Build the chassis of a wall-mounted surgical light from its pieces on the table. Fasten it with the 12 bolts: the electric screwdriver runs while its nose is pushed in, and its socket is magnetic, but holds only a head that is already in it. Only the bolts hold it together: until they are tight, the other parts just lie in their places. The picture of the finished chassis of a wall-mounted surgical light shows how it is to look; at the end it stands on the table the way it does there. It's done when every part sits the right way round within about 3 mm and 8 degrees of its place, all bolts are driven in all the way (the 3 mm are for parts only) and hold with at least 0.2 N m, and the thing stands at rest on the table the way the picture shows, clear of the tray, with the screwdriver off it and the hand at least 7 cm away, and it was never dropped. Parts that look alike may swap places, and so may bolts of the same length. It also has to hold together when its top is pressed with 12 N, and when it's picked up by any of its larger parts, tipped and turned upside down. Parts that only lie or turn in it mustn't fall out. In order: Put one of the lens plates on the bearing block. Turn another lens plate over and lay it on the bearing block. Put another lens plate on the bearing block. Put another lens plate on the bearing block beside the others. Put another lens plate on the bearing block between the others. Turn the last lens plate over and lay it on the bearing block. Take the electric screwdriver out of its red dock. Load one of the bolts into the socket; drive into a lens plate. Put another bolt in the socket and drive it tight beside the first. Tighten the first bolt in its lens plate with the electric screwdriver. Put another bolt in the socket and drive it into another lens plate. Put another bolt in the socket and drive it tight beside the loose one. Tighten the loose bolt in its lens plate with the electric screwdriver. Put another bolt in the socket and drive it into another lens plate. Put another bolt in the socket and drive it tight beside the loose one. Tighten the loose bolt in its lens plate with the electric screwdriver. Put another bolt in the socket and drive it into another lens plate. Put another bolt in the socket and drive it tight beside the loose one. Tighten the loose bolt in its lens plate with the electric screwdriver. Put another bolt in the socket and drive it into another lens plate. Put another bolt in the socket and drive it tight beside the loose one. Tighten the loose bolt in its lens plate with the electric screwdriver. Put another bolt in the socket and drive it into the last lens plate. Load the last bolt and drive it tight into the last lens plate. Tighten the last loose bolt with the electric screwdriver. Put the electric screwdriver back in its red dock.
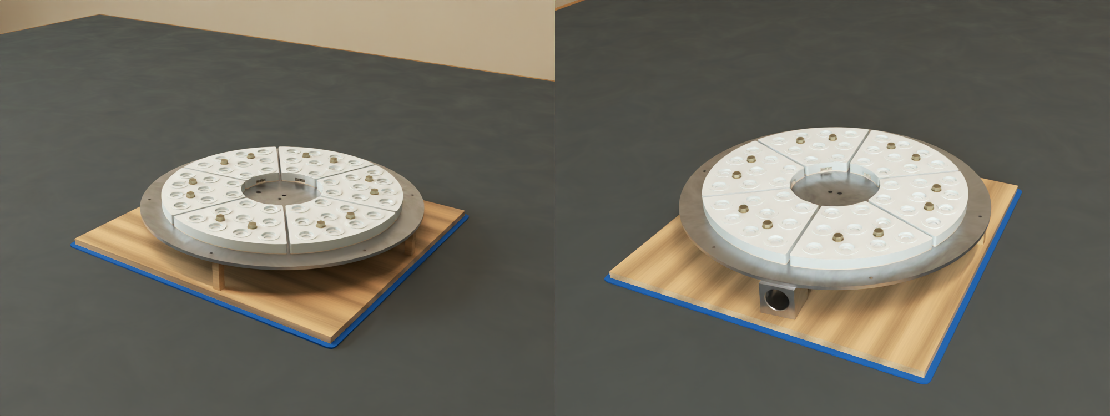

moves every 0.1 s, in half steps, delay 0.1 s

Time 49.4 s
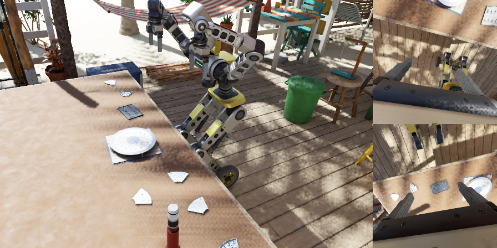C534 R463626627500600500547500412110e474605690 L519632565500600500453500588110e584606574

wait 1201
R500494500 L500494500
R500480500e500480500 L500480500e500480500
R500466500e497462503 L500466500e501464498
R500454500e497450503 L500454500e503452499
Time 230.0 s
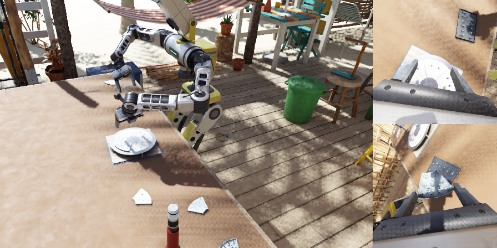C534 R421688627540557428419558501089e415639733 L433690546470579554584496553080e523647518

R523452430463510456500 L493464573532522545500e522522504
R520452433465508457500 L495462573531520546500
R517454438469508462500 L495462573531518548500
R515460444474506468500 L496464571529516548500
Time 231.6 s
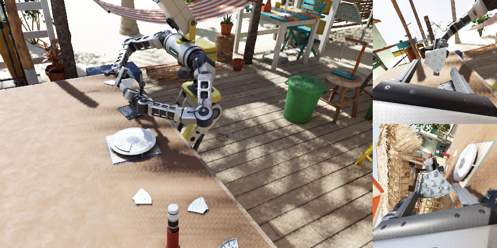C534 R429670600547501412456587477089e411655719 L431668589453501588577550541080e527668525

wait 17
L499500504
L495500509
L492500516
L489500522
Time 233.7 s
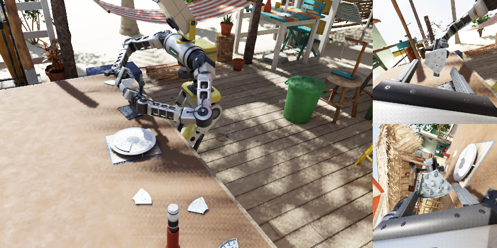C534 R429670600547501412456587477089e411655719 L430668591453501588577550541080e525668526

L488500525
L485500527
L486502525
L489500522502500501500
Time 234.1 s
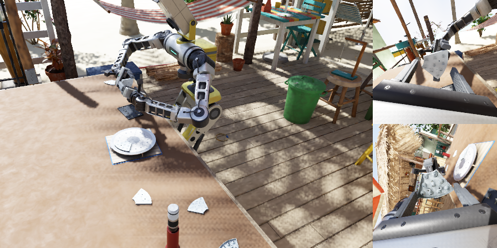C534 R429670600547501412456587477089e411655719 L427668597453500588577550541080e521670527

L492500514
L494500510
L495500507
hold
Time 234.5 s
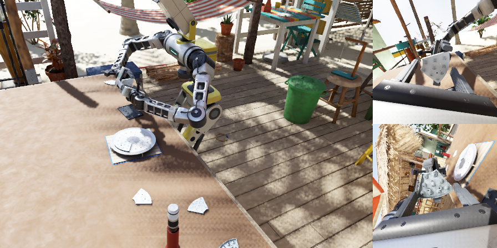C534 R429670600547501412456587477089e411655719 L425668600453500588576550541080e519671528

hold
L500500500500500500460
L500500500500500500460
L500500500500500500460
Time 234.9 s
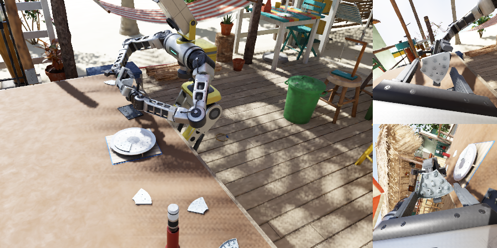C534 R429670600547501412456587477089e411655719 L425668600453500588576550541062e519671528

L500500500500500500490
L500500500500500500490
L500500500500500500490
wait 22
R500500500500500500519
hold
hold
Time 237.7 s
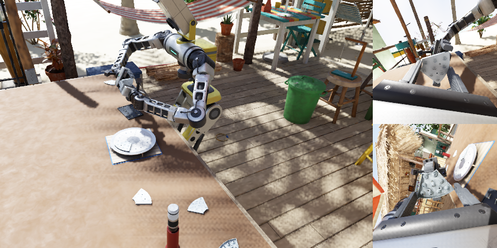C534 R429670600547501412456587477108e411655719 L425668600453500588576550541062e519671528

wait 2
R499500504
R495500509
R492500514 L503500497
R488500519 L505500491497500501500
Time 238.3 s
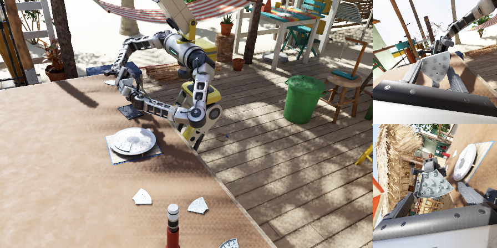C534 R428670601547501412456587477108e411655721 L425668600453500588576550541062e519671528

R487500523501500503500 L506502483493500502500
R486502525507500505500 L510508474489500502500
R488504525514500508500 L515514461480502501500
R489506524522500511500 L518520449471502502500
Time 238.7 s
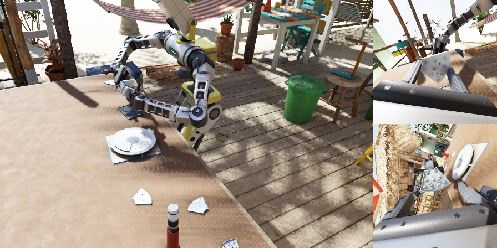C534 R425670607547505412454587480108e412650725 L427669595453505588576553537062e522667525

R491508518530500516500 L519526439463504503500
R493510512538500519500 L521530429456508502500
R495512509544498524500 L524532421449510504500
R495514507550498526500 L524536415443512504500
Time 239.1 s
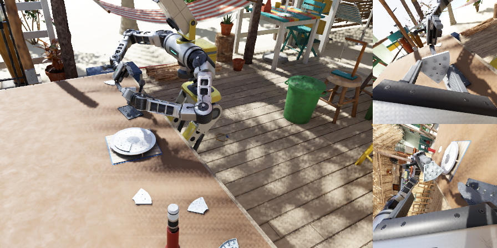C534 R423672610545532417443582501108e410636725 L432675581456531585576563516062e527657521

R495514507552500526500 L525538413441514503500
R495512507553502529500 L524538411444516502500
R495510509553500529500e495388434 L526538411445520498500
R494510510553500529500 L528538410444522495500
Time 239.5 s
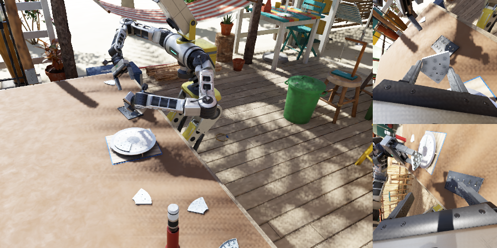C534 R422675612534570437427562530108e407614714 L437683561464564569574564479062e529650518

R491508512553502529500 L528538410444524495500
R493506512554502527500 L526536409446528494500
R494504510550500526500 L526534409448530491500
R494504510543500523500 L528532410450530489500
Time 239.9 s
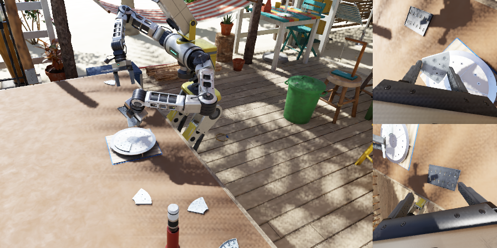C534 R421677615516594471418529549108e411595695 L444691541479588542568544442062e527646518

R495502509535500520500 L526532416453528488500
R497500507528500515500 L524532421458526488500
R499500504522500511500 L519530434466524489500
R499502504514500508500 L515526446472518489500
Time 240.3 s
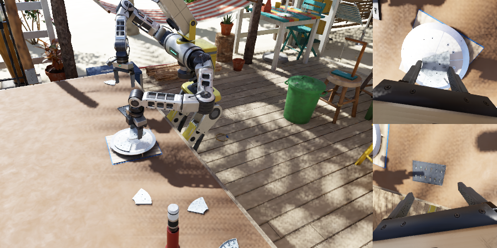C534 R420677616502600496416504553108e415589682 L449698522493599513556515419062e525645518

L511522461479512492500
R500500500502500501500 L506518474487510495500
L503514486493506497500
L501510496
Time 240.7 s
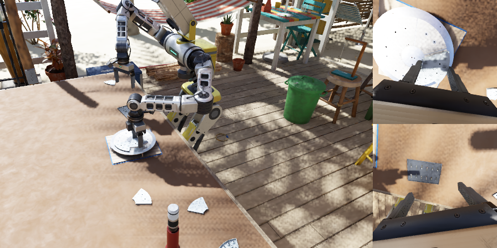C534 R420677617500600501416499554108e416588680 L451702515500600500548500412062e524646518

L500506500
hold
hold
hold
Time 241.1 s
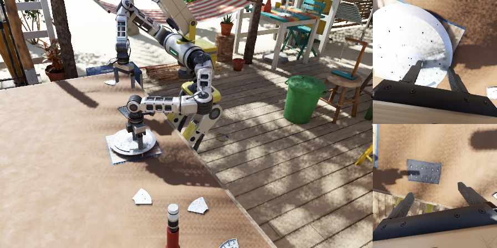C534 R420677617500600500415500553108e415588680 L451703514500600500548500412062e524646518

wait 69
L500502500
L499506502
L497510501
L497510501
L499510502
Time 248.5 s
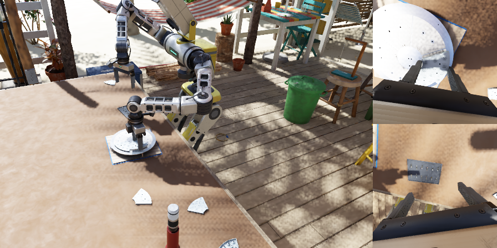C534 R420677617500600500416500553108e415588680 L451705515500600500548500412062e523647518

L499510502
L499508504
L499506502
L500504500
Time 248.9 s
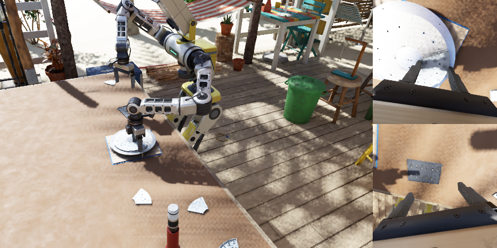C534 R420677617500600500416500553108e415588680 L451707515500600500548500412062e523647518

L500504500
hold
L500502500
L500502500
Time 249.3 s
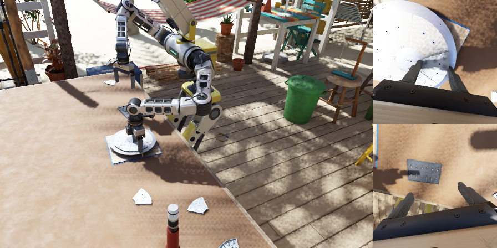C534 R420677617500600500415500553108e415588680 L451708515500600500548500412062e523648518

hold
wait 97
L500502500500500500516
R497502507500502500500
R492504514500506500500
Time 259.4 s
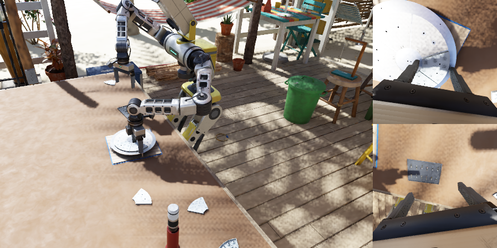C534 R419678617500600500416500554108e415588681 L451708515500600500548500412078e523648518

R488506525500512500500 L500496500
R484510535500518500495e487514538 L500490500
R477512549500524500500e478530558 L504486495
R469516559500528500500e475540572 L509484488
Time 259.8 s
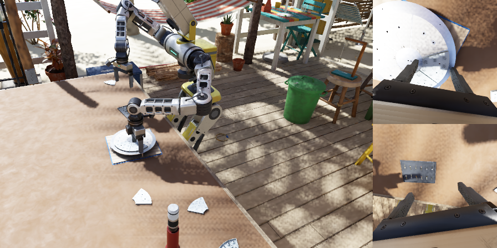C534 R416680625500600500424500565103e413592689 L451706515500600500548500412078e523647518

R464520570500534500500e476550583 L516482474
R462524577500538500494e480562595 L523480462
R459526583500538500500e490570599 L532478450
R458524582500540500500e503566593 L541480439
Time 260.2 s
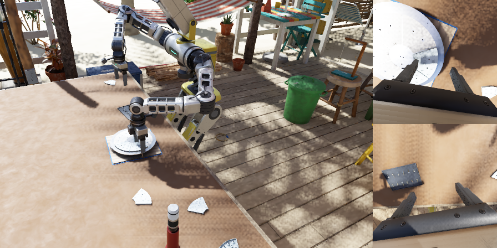C534 R407685642500600500444500583097e409605710 L456702507500600500548500412078e528644517

R458522582502540501500e514560587 L546484432
R458522580503540499494e520560581 L546488432
R458524580500540500500 L540492440
R456524582500540500500 L531492452
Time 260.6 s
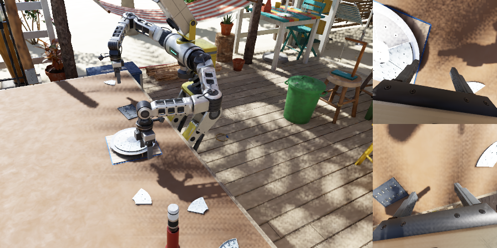C534 R398690660500600500473500596091e413617728 L466699493500600500548500412078e534642517

R458522580502538501500e535540559 L522494466
R458524580502538501494 L515498478e504494500
R458522580500540500500e536532546 L507500488
R458522580500540500495
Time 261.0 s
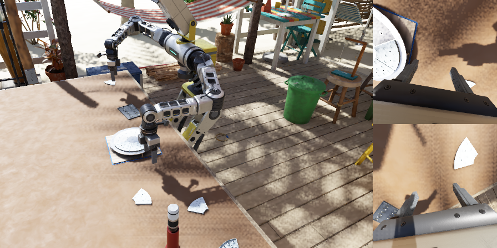C534 R388694678501600500503500600085e421625740 L470698487499600500548500412078e535641517

R459526578502538501500
R461524573502536501500 L500498500
R467526564500532500500
R473524554500526500500
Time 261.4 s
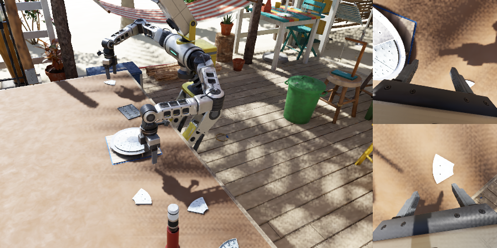C534 R380700694501600500530500595080e427630746 L470698487500600500548500412078e535641517

R478520541502518501500
R485518528502514501500
R492514516500508500500
R497510507500504500500
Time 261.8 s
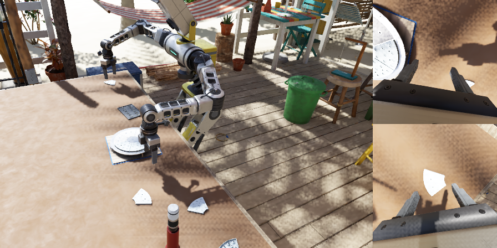C534 R377704701501600500540500592080e428631747 L470698487500600500548500412078e535641517

hold
R500502500
R500500500
hold
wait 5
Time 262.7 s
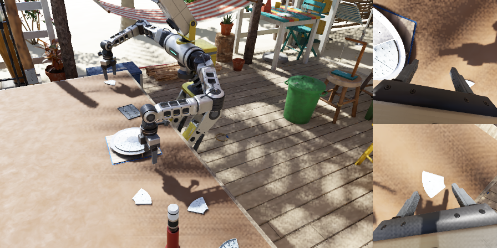C534 R376705701501600500541499591080e428631747 L470698487500600500548500412078e535641517

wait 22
R500502500
R500508500
R500516500
R499524497
R497530497
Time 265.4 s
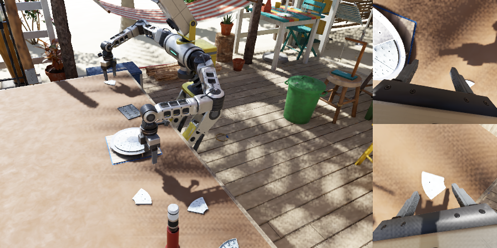C534 R376708701501600500541499591080e427631746 L470698487500600500548500412078e535641517

R498534499
R498530499
R499522497499500502500
R501514498
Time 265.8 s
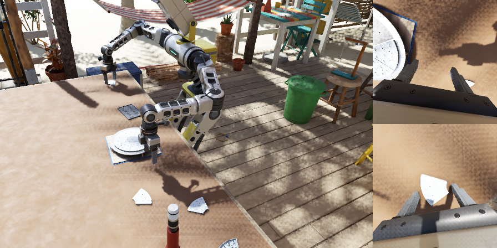C534 R376715701500600500541500591080e425632745 L470698487500600500548500412078e535641517

R500508500
R500504500
hold
R500500500500500500460
